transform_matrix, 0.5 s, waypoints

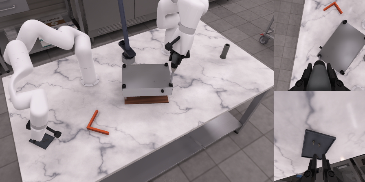R 373 -725 59, -20 -28 -94, 81 -59 0, 13. L 482 25 356, 5 -29 -96, -99 -17 0, 36. Camera 1110 -552 1049, -58 33 -75, 49 87 0
right matrix: 0.557 0.805 -0.205 0.373 0.755 -0.593 -0.278 -0.725 -0.346 0.000 -0.938 0.059; gripper: 0.013
left matrix: 0.158 -0.986 0.048 0.482 -0.943 -0.165 -0.287 0.025 0.291 0.001 -0.957 0.356; gripper: 0.036

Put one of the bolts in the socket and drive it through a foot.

left matrix: 0.158 -0.986 0.048 0.482 -0.944 -0.166 -0.286 0.024 0.290 0.000 -0.957 0.355; gripper: 0.026
